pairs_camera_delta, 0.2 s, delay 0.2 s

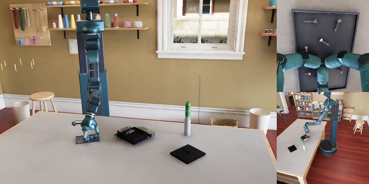R -318 300 1660, -10 90 43, 27 -39 88, 9, tips 0 -13 136, 11 6 136, -11 6 136. Base. Camera 1548, -3 -95 -30

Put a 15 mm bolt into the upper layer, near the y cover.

position x=+0 y=+3 z=+1 grip=+1 thumb thumb_x=+0 thumb_y=+0 thumb_z=+0 index index_x=+0 index_y=+1 index_z=+0 middle middle_x=-1 middle_y=+0 middle_z=+0 | base forward=+0 left=+0 turn_left=+0.0
